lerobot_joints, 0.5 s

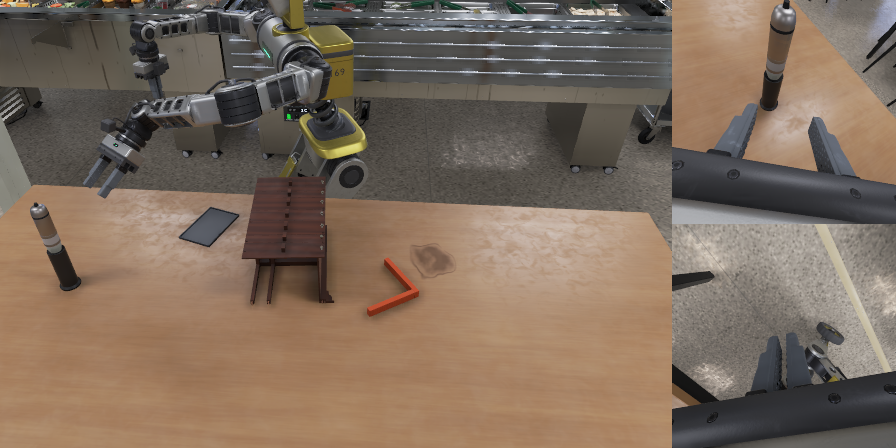R joints 71 64 -67 102 84 -98 83, 432 -331 143, -1 0 -100, -73 -69 0, 7. L joints 105 44 -117 98 40 -72 -81, 611 296 198, 72 40 -57, 48 -88 0, 56. Torso joints 359. Base. Camera 419 1477 888, -26 -75 -61, -94 33 -1
{"right_j1.pos": 71.4, "right_j2.pos": 64.3, "right_j3.pos": -66.6, "right_j4.pos": 102.5, "right_j5.pos": 83.7, "right_j6.pos": -98.1, "right_j7.pos": 82.6, "right_grip.pos": 7, "left_j1.pos": 104.7, "left_j2.pos": 43.8, "left_j3.pos": -116.6, "left_j4.pos": 98.4, "left_j5.pos": 40.4, "left_j6.pos": -71.9, "left_j7.pos": -81.1, "left_grip.pos": 51, "t1.pos": 359.1, "forward.pos": 0.0, "left.pos": 0.0, "turn_left.pos": 0.0}

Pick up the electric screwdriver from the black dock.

{"right_j1.pos": 70.6, "right_j2.pos": 64.4, "right_j3.pos": -67.0, "right_j4.pos": 102.5, "right_j5.pos": 83.1, "right_j6.pos": -97.1, "right_j7.pos": 82.5, "right_grip.pos": 8, "left_j1.pos": 98.6, "left_j2.pos": 45.2, "left_j3.pos": -118.3, "left_j4.pos": 82.3, "left_j5.pos": 37.9, "left_j6.pos": -52.3, "left_j7.pos": -89.0, "left_grip.pos": 51, "t1.pos": 366.2, "forward.pos": 0.0, "left.pos": 0.0, "turn_left.pos": 0.0}
